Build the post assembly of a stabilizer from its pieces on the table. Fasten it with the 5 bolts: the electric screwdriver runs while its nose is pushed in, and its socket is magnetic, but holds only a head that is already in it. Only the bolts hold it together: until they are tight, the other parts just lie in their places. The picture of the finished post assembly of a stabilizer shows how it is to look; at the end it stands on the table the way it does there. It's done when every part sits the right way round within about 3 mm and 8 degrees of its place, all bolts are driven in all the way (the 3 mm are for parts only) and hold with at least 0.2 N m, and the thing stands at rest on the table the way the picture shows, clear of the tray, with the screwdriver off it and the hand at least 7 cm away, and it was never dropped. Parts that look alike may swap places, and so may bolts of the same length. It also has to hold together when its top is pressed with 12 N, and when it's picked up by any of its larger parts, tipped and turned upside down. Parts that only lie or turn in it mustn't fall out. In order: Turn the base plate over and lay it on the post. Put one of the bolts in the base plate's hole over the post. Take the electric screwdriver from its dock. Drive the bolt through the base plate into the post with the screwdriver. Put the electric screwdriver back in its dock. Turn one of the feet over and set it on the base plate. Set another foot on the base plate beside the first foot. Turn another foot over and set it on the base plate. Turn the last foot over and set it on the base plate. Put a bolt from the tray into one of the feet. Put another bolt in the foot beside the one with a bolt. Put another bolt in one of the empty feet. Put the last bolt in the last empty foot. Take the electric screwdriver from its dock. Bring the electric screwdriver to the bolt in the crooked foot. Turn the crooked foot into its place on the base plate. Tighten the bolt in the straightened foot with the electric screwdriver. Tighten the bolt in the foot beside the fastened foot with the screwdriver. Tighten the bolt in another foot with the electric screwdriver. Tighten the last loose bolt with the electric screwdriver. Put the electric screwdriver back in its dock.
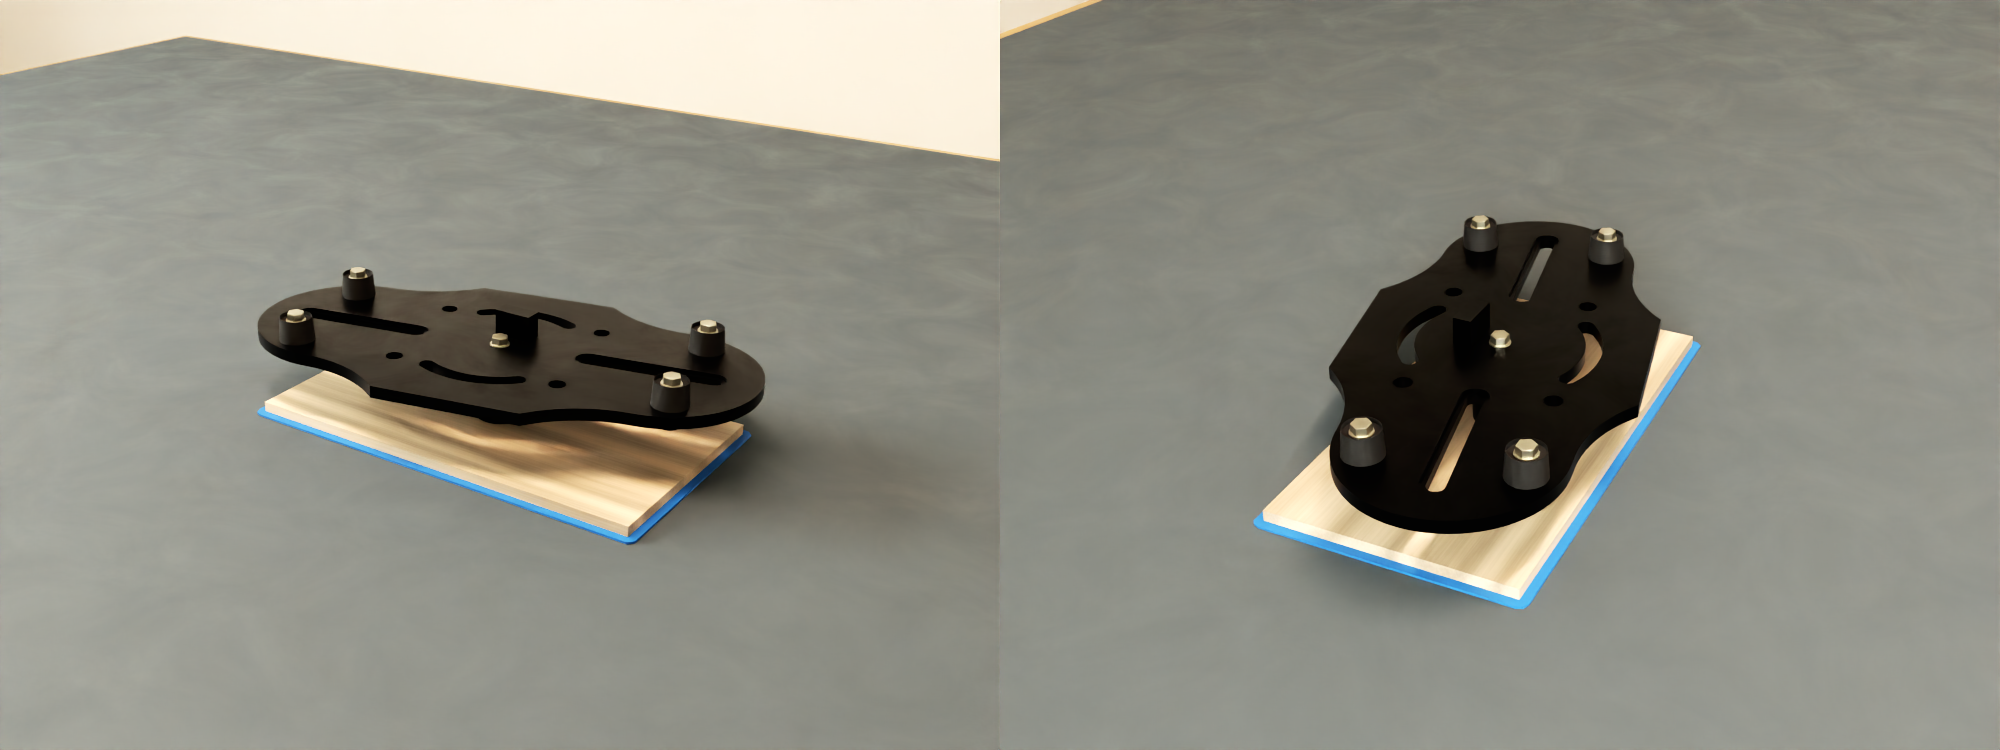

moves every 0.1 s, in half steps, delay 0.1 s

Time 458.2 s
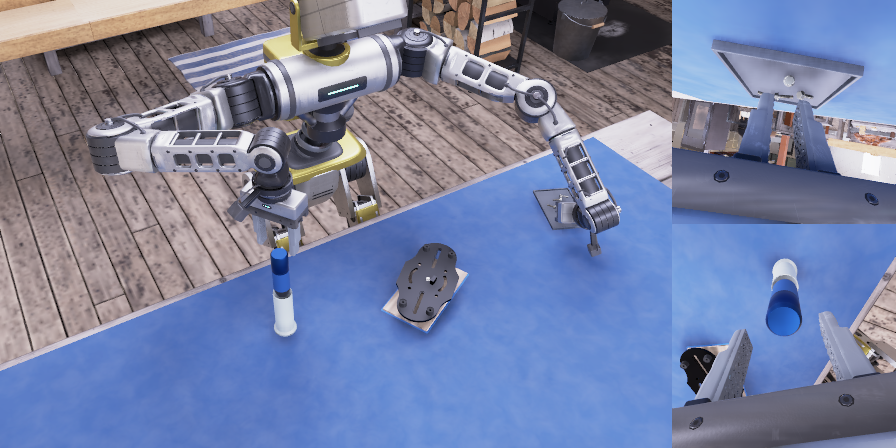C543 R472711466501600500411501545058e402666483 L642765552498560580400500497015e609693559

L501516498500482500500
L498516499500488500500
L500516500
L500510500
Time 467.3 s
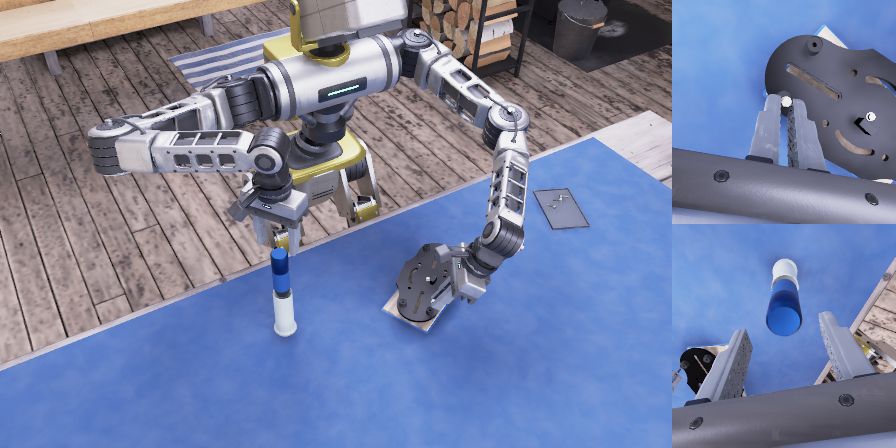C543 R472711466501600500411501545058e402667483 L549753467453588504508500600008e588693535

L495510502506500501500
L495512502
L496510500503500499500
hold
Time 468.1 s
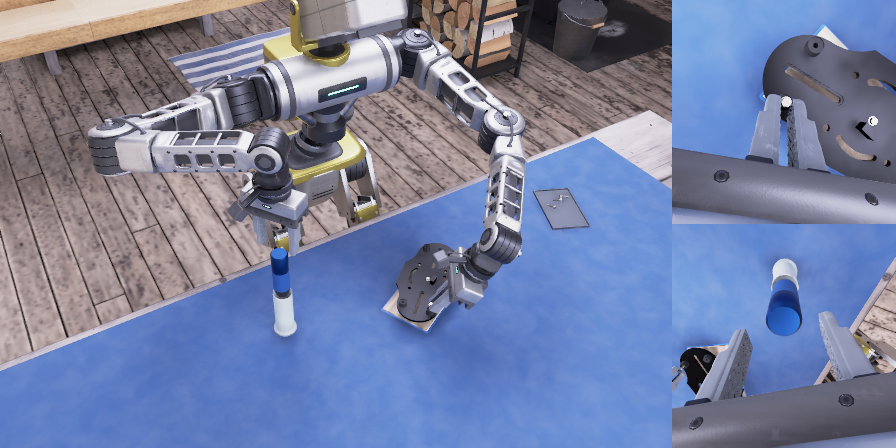C543 R472711466501600500411501545058e402667483 L548756468453588507508497600008e586694534

L500500500
hold
hold
hold
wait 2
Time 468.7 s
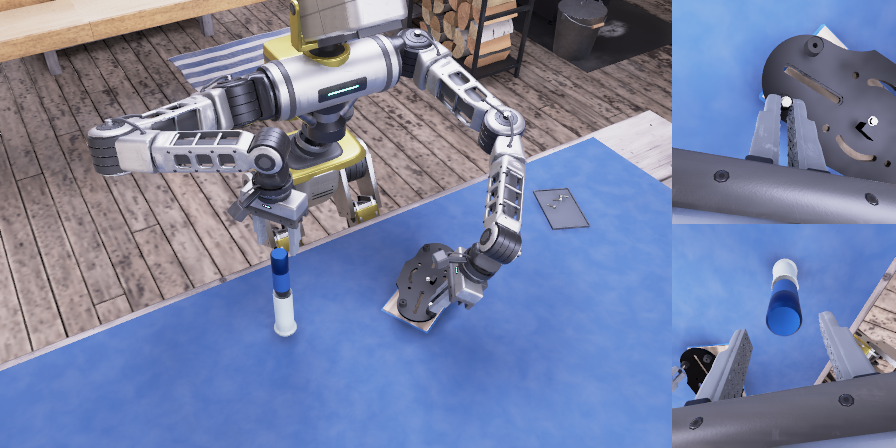C543 R472711466501600500411501545058e402667483 L548756468453588507507497600008e586694534

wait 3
L502502501
L502506501
L502508501
L502508501
L502506501500500500515
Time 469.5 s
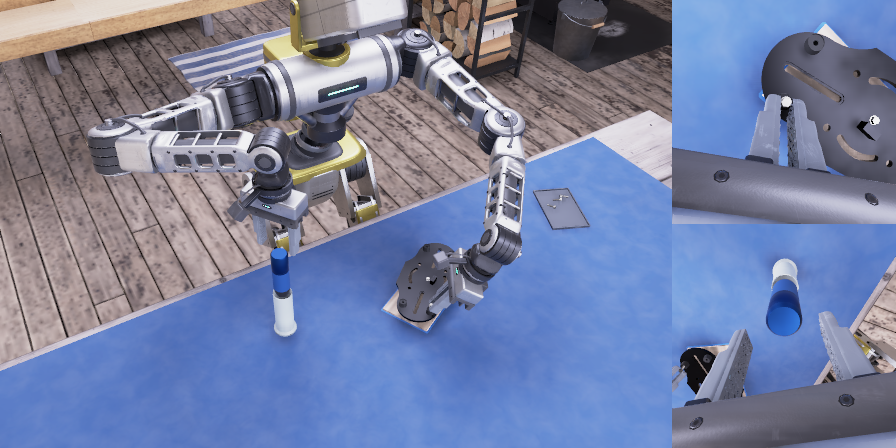C543 R472711466501600500411501545058e402667483 L549757468453588507507496600008e586695534

L502504501500500500507
hold
hold
hold
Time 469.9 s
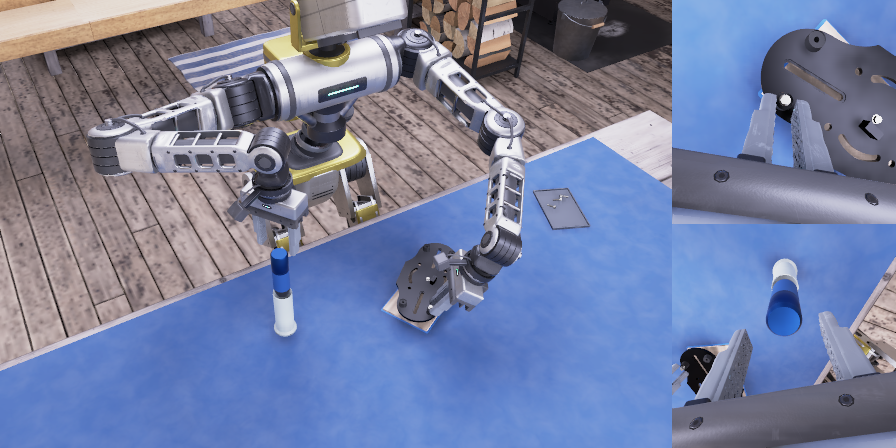C543 R472711466501600500411501545058e402667483 L549758468453588507508496600015e586695534

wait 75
L500496500
L500482500
L504468502500498500500
L516464513500490496500
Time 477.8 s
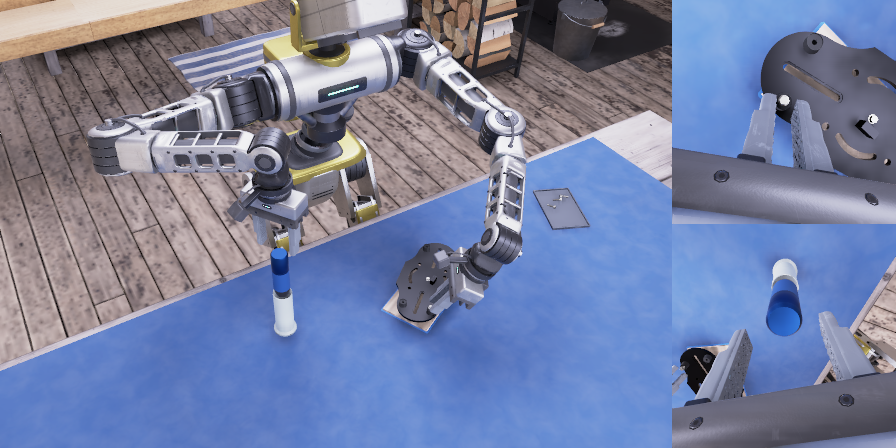C543 R472711466501600500411501545058e402667483 L549755468453588506507497600015e587694534

L528470529500480488504e555464537
L546486545501466482500
L559500559502454480500
L565506565503450479500
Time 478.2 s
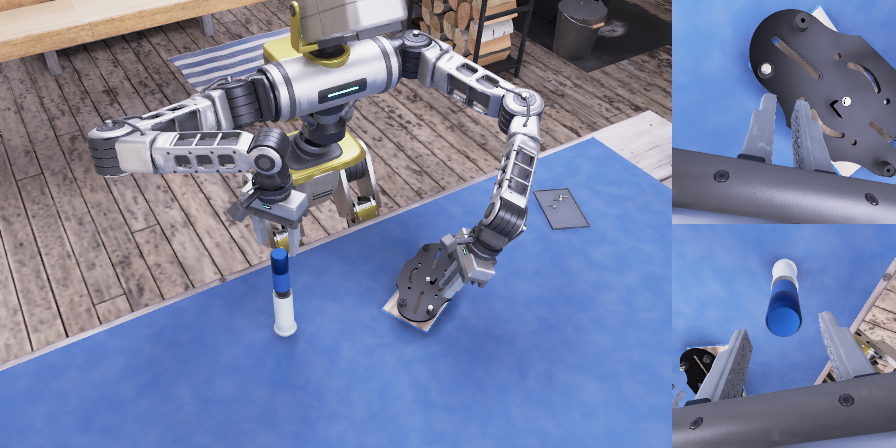C543 R472711466501600500411501545058e402667483 L558751477463593497483497599015e601687546

L562508566505450478506e550462566
L561510567510450478506
L563508568512450477497
L562508570514450478500
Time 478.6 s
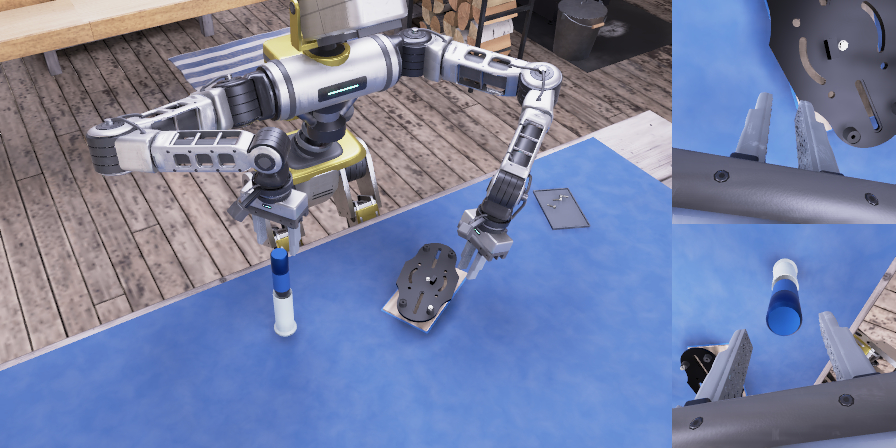C543 R472711466501600500411501545058e402667483 L571753491481598492448498585018e610680559

L560506569513448480500
L560506569515448481500e517480544
L561506567518448485500
L561506567519450485500
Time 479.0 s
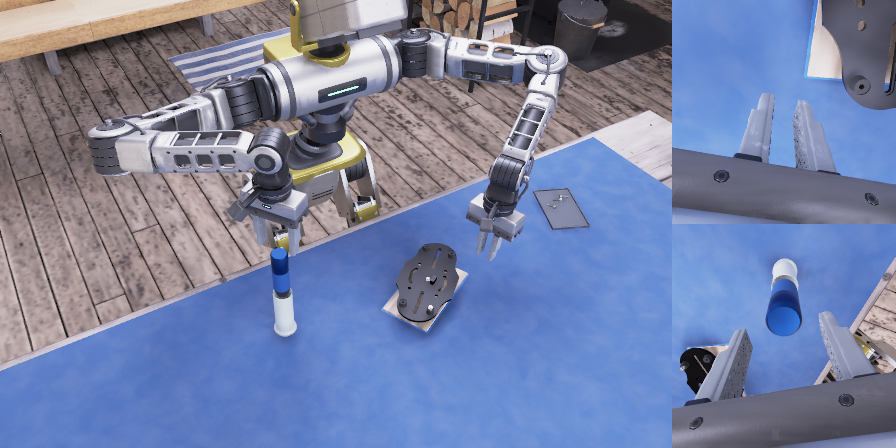C543 R472711466501600500411501545058e402668483 L586754507498600500417499556018e615676569

L562508566521450486505
L560508565522450489500
L560508565523448492500e508496532
L561508567522448494500
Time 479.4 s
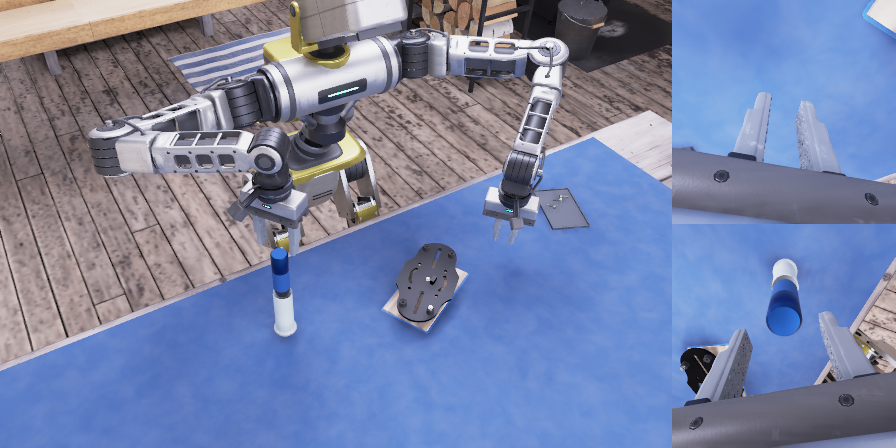C543 R472711466501600500411501545058e402668483 L599756521503599516402499521023e617676577

L561506567523450495500
L560506569524450497500
L561508567522448501500e505504532
Re500492500 L561508567521448503503
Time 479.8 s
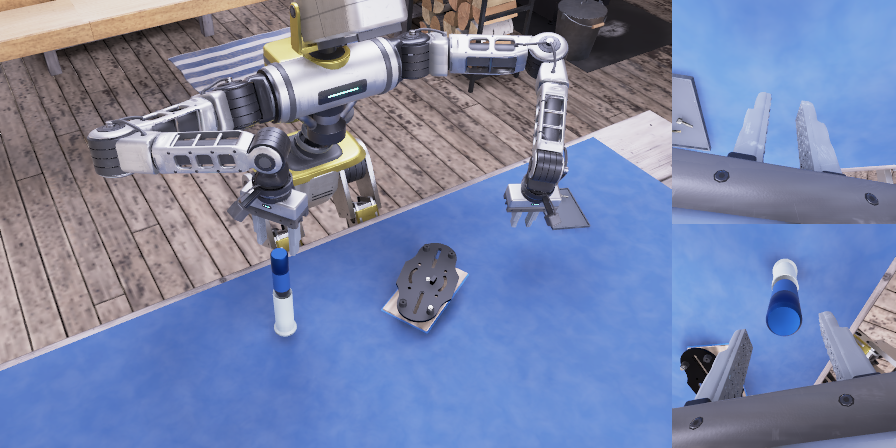C543 R472711466501600500411501545058e402668483 L612758536494595531402499483023e618677584

L560508565522450505500
L559510564521450507500
L559512564522450510497
L560510562519450511500
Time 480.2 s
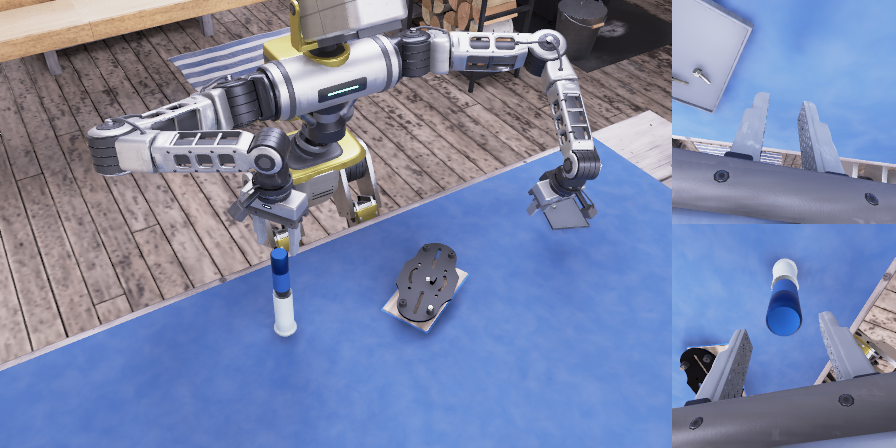C543 R472711466501600500411501545058e402667483 L623760548477589540412499452023e619679589

L559510559519452511500
L553512554517456511500
L544514545512464511500
L528518529506478506500
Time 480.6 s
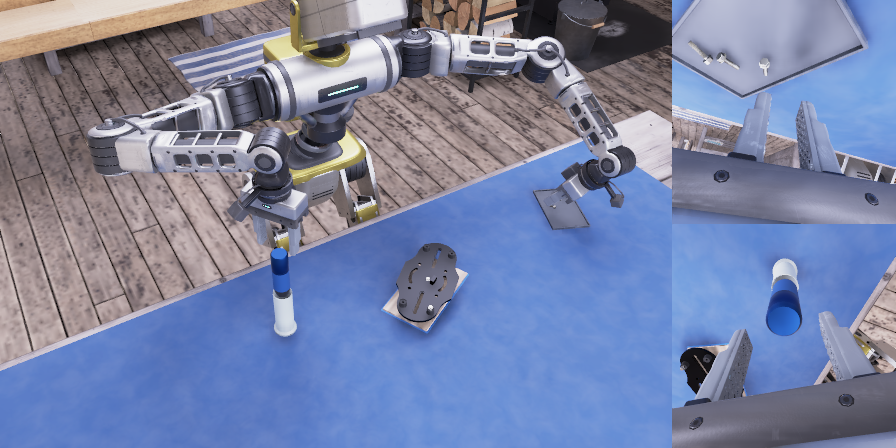C543 R472711466501600500411501545058e402667483 L635763560455581538434500425023e619684589

L514520512504490502500
L505514503502496501500
hold
hold
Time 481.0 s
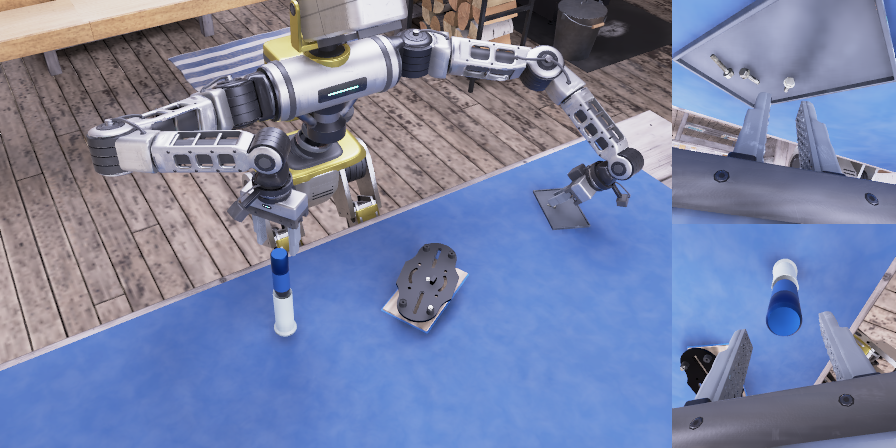C543 R472711466501600500411501545058e402667483 L636765561454580538437500423023e618687587

hold
L500500500
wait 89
L500500500500500500493
L498508499500502500500
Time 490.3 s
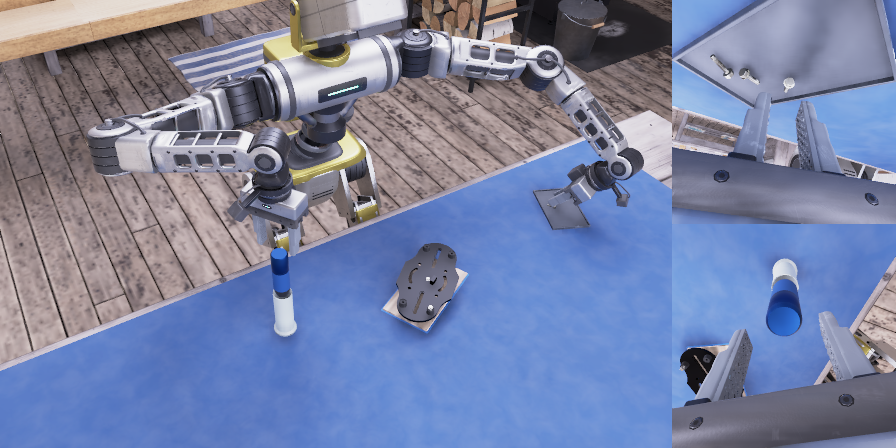C543 R472711466501600500411501545058e402667483 L636765561454580538436500423016e618687587

L497516501500504500500
L497518501
L500516500500502500500
L501512498
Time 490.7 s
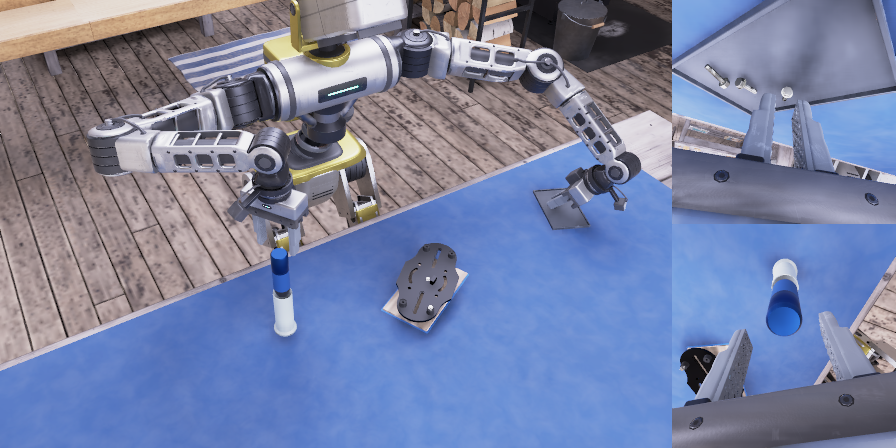C543 R472711466501600500411501545058e402667483 L636768561455580539435500424016e618688586

L498510499500500500503
hold
L500502500500500500497
L500500500500500500481
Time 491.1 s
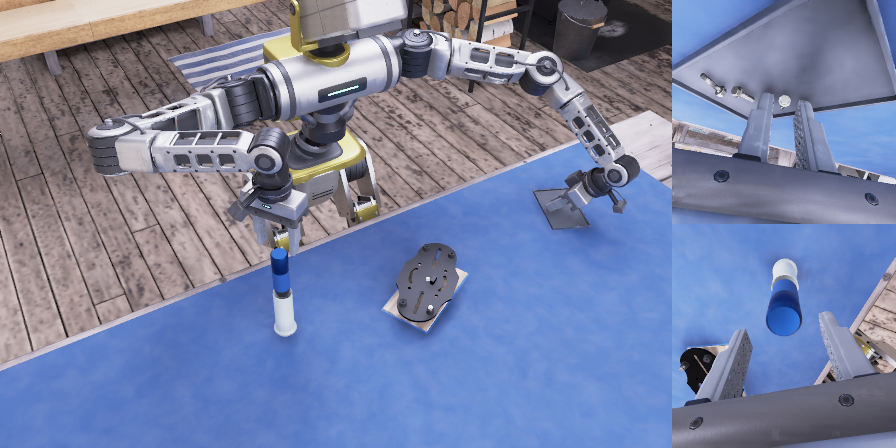C543 R472711466501600500411501545058e402667483 L636769561454580539435500424015e618689585

hold
hold
hold
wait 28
L500488500
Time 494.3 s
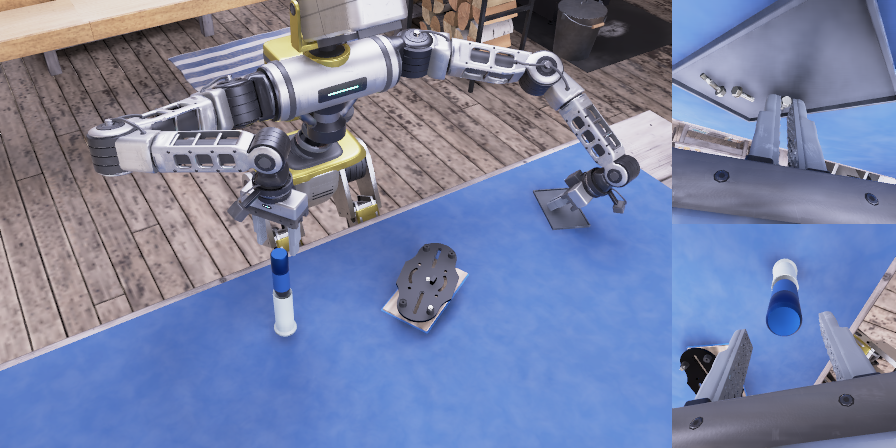C543 R472711466501600500411501545058e402667483 L636769561455580539435500424008e618689585

L498476499498502499500
L487462491496508498500
L473454478494514494500
L456454460488524489500e504458530
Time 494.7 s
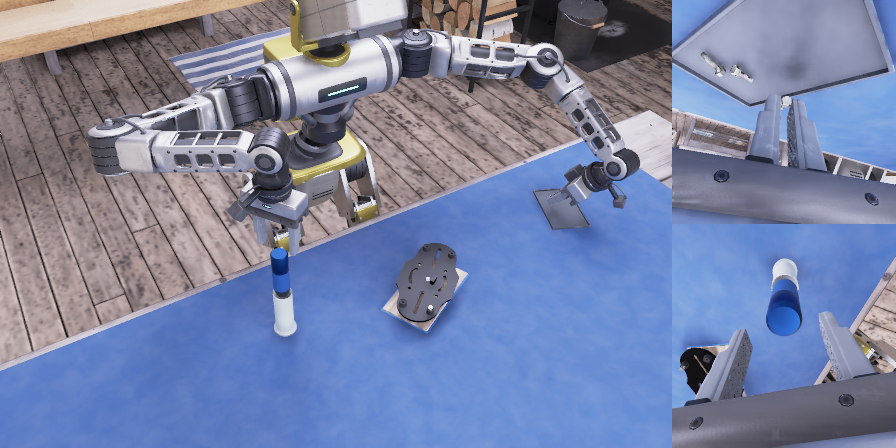C543 R472711466501600500411501545058e402667483 L633762559459582539431500428008e619684590

L441456445482534483500
L431460439477540483500
L426462439476542485500
L424468436475544487500
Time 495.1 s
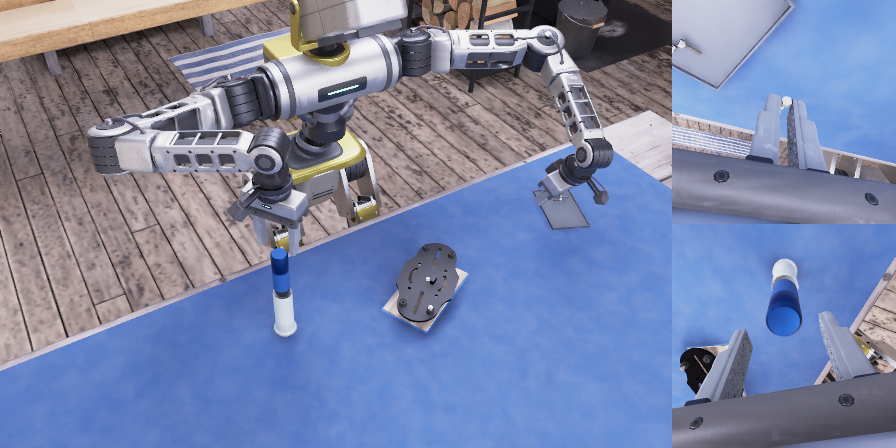C543 R472711466501600500411501545058e402666483 L619753547480592534414500450008e619677594

L421474432473546487500e498478483
L418482428471546491500
L418486428469546494500
L417488430468548496500
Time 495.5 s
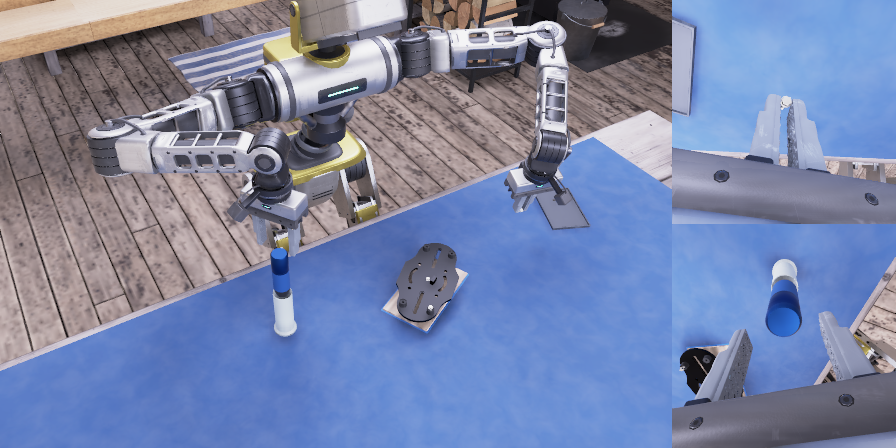C543 R472711466501600500411501545058e402667483 L602749532497598518402500482008e618674589

L416492432467548498500
L416494432467548502500e495492463
L415498431468548505500
L416500433468548508500
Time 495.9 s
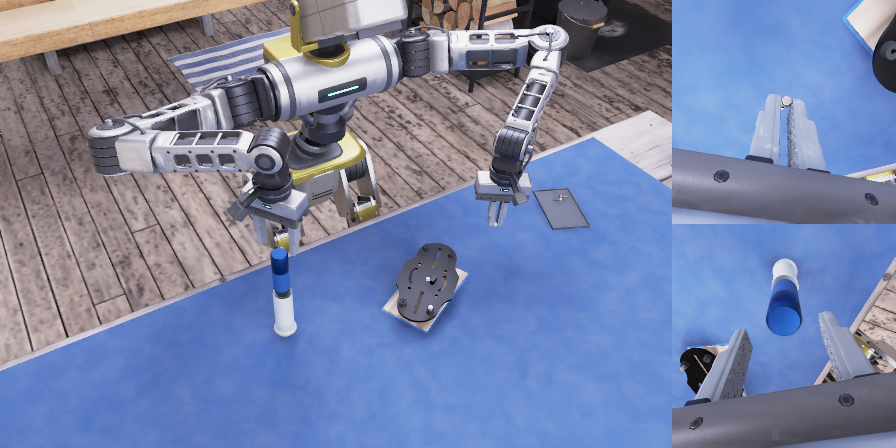C543 R472711466501600500411501545058e402667483 L582747515498600492402500522008e617672581

L419500435469546511500
L423500433468546512500e493510467
L425502432469548515500
L423502433472548519500
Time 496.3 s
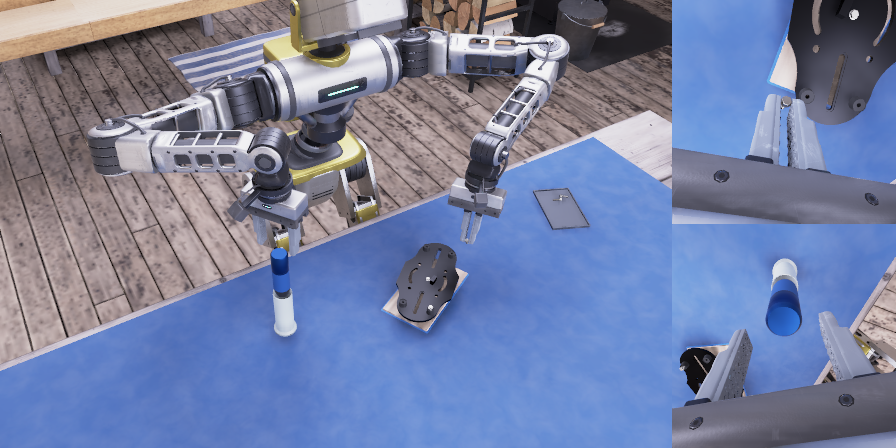C543 R472711466501600500411501545058e402667483 L567747503485596475414500550008e616675573

L423500433473548520500
L423502433474548522500e484530455
L423504433478546524500
L426506430480546528500
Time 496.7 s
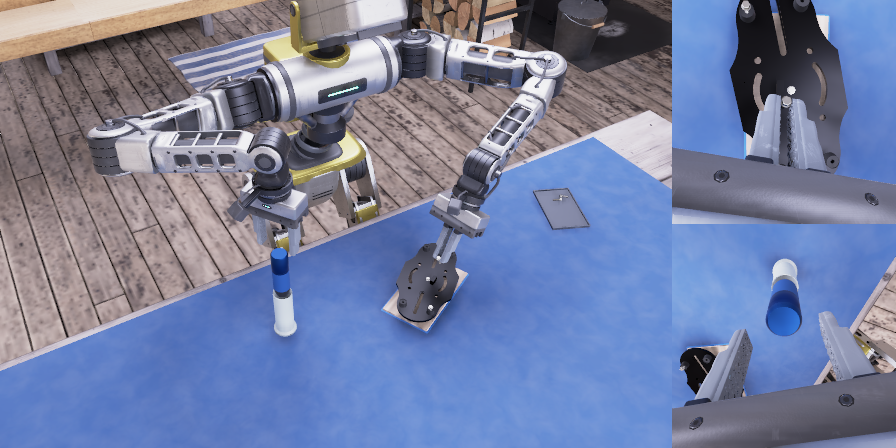C543 R472711466501600500411501545058e402667483 L550748489461586468437500577008e612682563

L429506429482546529500
L437514436484542525500
L446520448489534521500
L467526468494520515500
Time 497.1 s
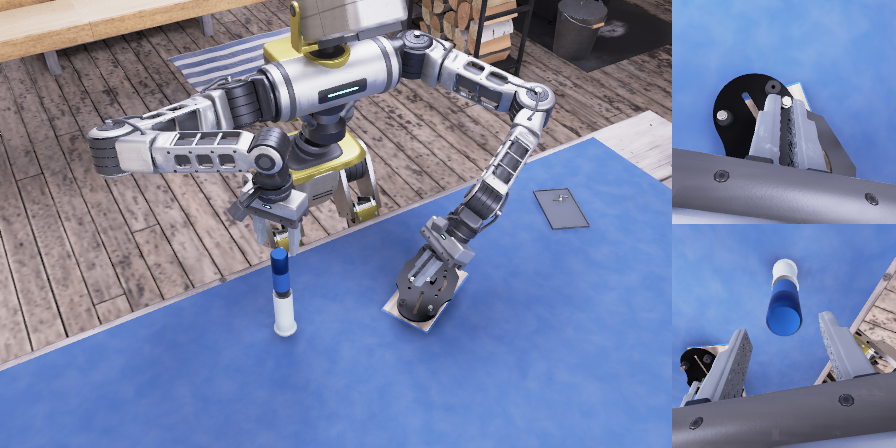C543 R472711466501600500411501545058e402667483 L536750476437573475463500593008e604696552

L485526485498508508500e481522485
L497516496499502502500
L501506498
hold
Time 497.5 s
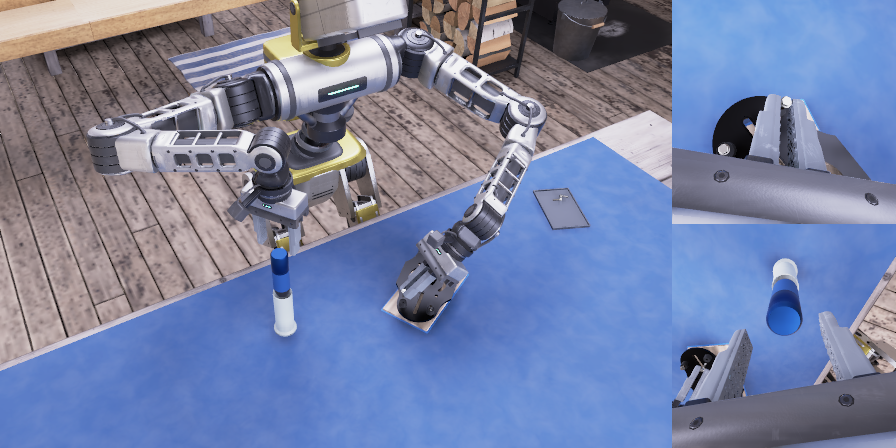C543 R472711466501600500411501545058e402667483 L534754474434571477467500594008e602699550

hold
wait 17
L500504500
L501510498502500501500
L500512496
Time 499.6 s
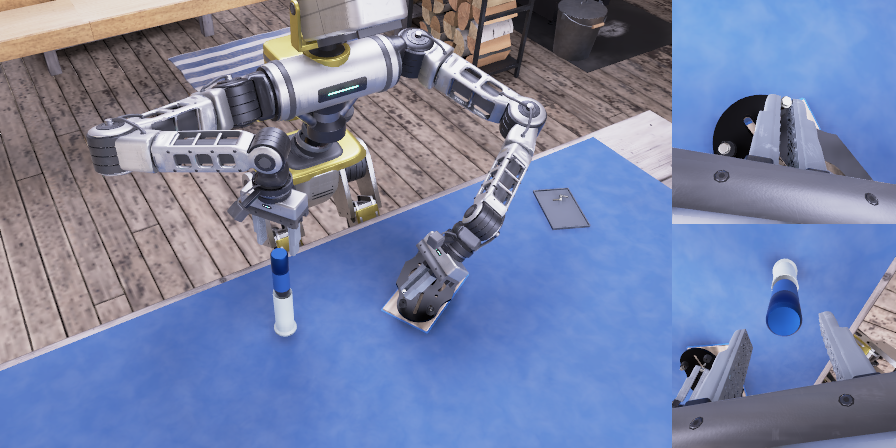C543 R472711466501600500411501545058e402667483 L534754474434571477467500594008e602699550

L499510497502500501500
L501508498
hold
L501504498
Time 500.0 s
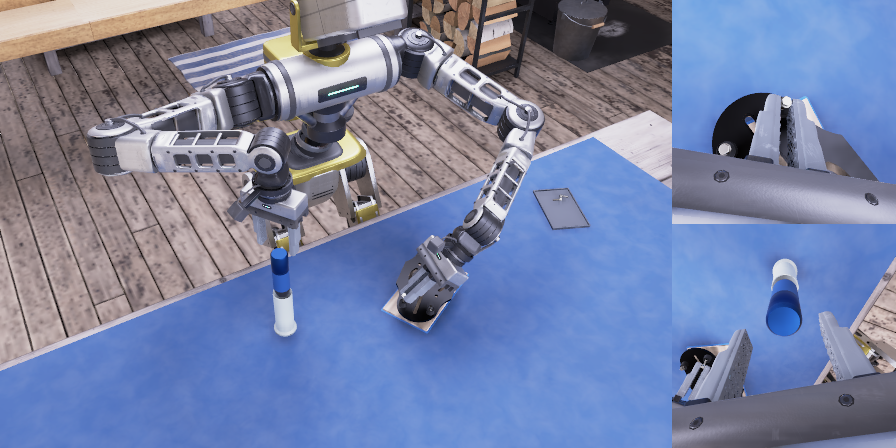C543 R472711466501600500411501545058e402667483 L535756473433571478467499594008e601700549

L500504500
hold
hold
hold
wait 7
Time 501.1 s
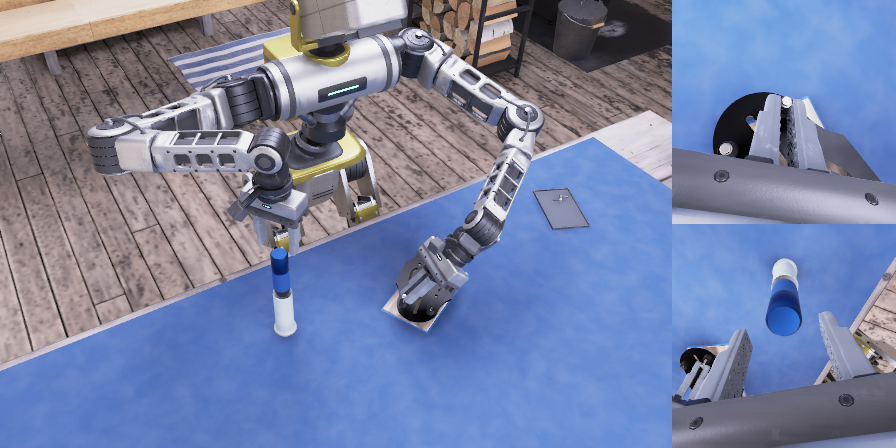C543 R472711466501600500411501545058e402667483 L535756473433571477467499594008e601701549

hold
L500502500
L500498500
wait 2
L499502502
L499506502
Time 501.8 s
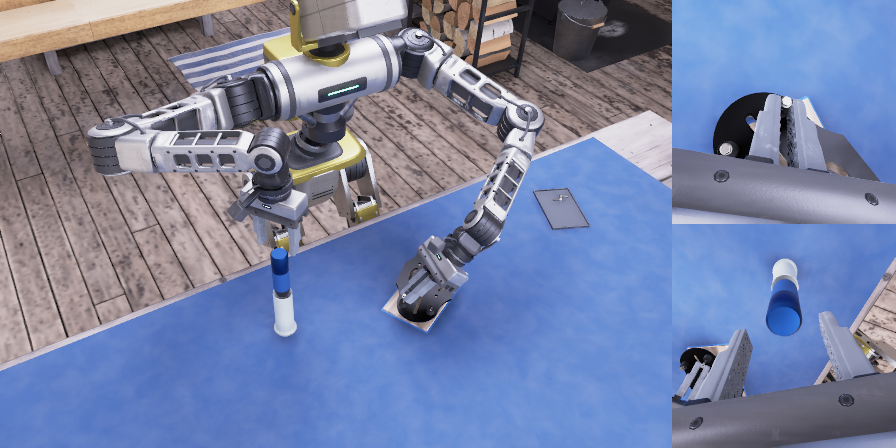C543 R472711466501600500411501545058e402667483 L535756473433571477467499594008e601700549

L500506500
hold
hold
hold
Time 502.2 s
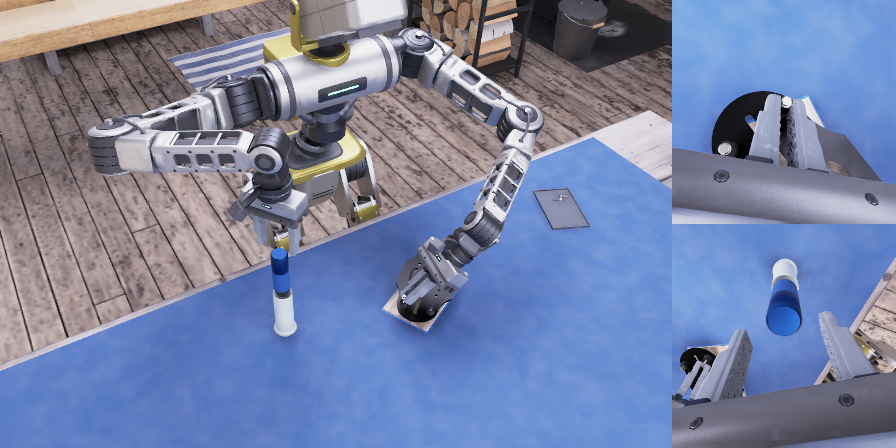C543 R472711466501600500411501545058e402667483 L534757473433571477467499594008e601701549

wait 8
L499502502
hold
hold
L500502500500500500514
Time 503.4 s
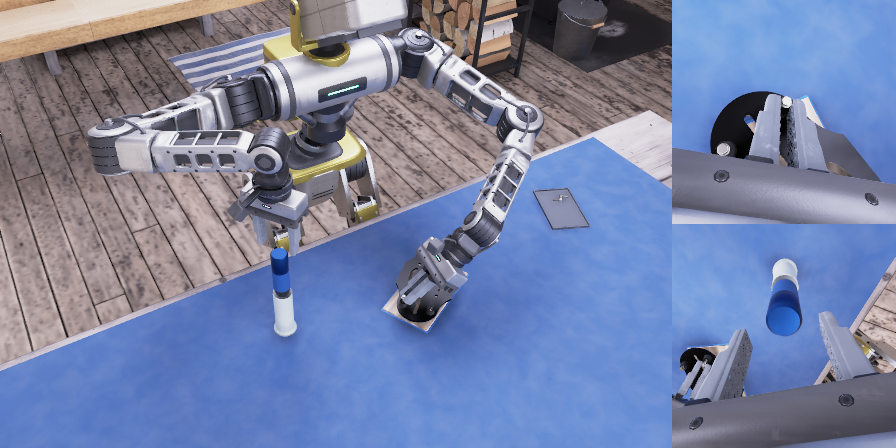C543 R472711466501600500411501545058e402667483 L534757473433571477467499594008e601701549

L500502500500500500507
hold
hold
hold
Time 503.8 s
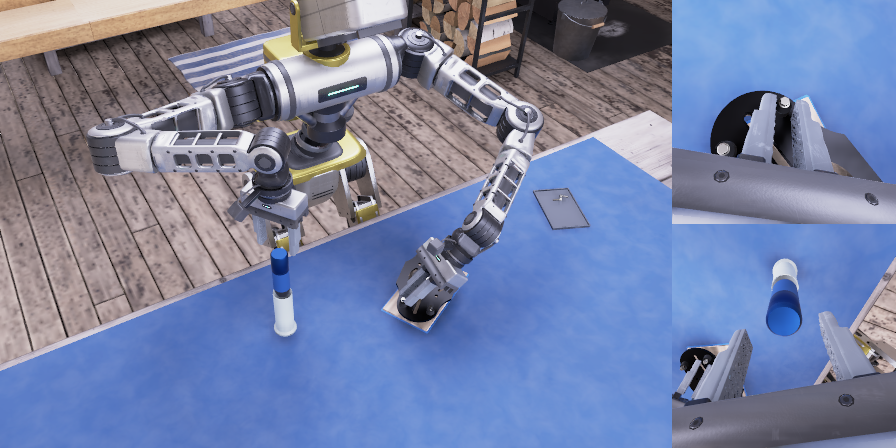C543 R472711466501600500411501545058e402667483 L534757473433571477467499594015e601701549

hold
hold
hold
hold
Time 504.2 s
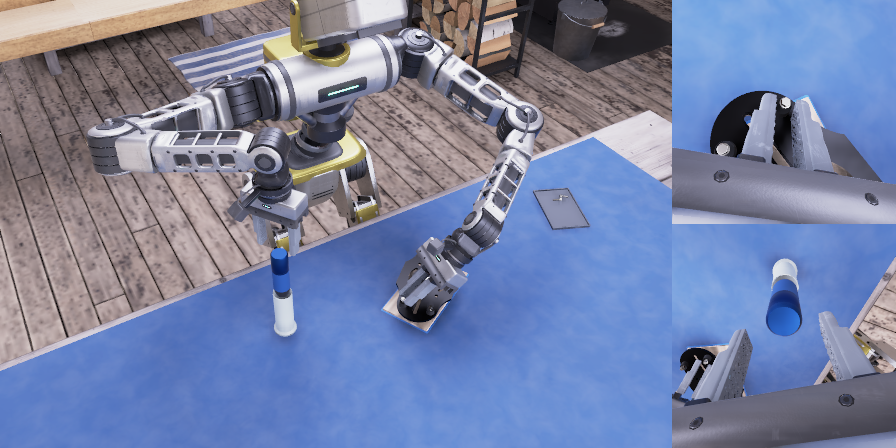C543 R472711466501600500411501545058e402667483 L534757473433571477467499594015e601701549

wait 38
L500498500
L500484500
L504468502
L516458513502502496500
L530460528501504494500
